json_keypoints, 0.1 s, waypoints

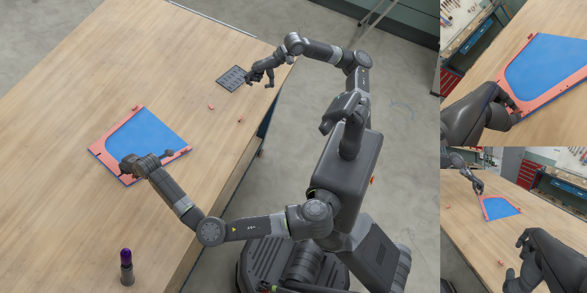R 455 -281 193, -13 33 -94, 94 35 -1, 29, tips 16 16 107, 16 78 108, 6 44 74, -10 40 66, -21 39 60. L 709 231 47, 0 1 -100, -91 42 0, 0, tips 15 -37 124, 16 -55 125, 7 -45 63, -10 -43 56, -22 -42 51. Base. Camera 157 1080 1631, 17 -57 -80, -89 -43 12
{"right": {"points": [470.2, -320.3, 305.2, 431.8, -289.8, 192.9, 478.0, -272.6, 192.6], "thumb": [15.6, 16.2, 106.8], "index": [16.2, 77.5, 107.8], "middle": [6.5, 43.6, 74.2], "ring": [-9.8, 40.2, 65.8], "little": [-20.9, 38.7, 60.0]}, "left": {"points": [708.8, 230.1, 166.7, 699.6, 235.3, 46.7, 717.8, 226.9, 46.7], "thumb": [15.5, -37.3, 124.4], "index": [16.2, -54.8, 125.4], "middle": [6.6, -45.0, 62.6], "ring": [-9.9, -43.0, 55.7], "little": [-21.8, -42.1, 50.6]}, "base": [0.0, 0.0, 0.000]}

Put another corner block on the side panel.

{"right": {"points": [470.3, -320.2, 305.6, 431.9, -289.8, 193.3, 478.2, -272.5, 193.1], "thumb": [14.6, 16.4, 107.5], "index": [16.3, 77.6, 107.8], "middle": [6.5, 43.6, 74.3], "ring": [-9.9, 40.3, 65.7], "little": [-21.1, 39.1, 59.7]}, "left": {"points": [708.3, 226.7, 162.4, 698.9, 230.9, 42.4, 717.0, 222.4, 42.3], "thumb": [16.9, -48.8, 120.3], "index": [18.1, -43.1, 121.5], "middle": [6.5, -44.9, 63.3], "ring": [-10.0, -43.3, 55.6], "little": [-21.2, -41.6, 51.3]}, "base": [-0.2, 0.6, 0.000]}
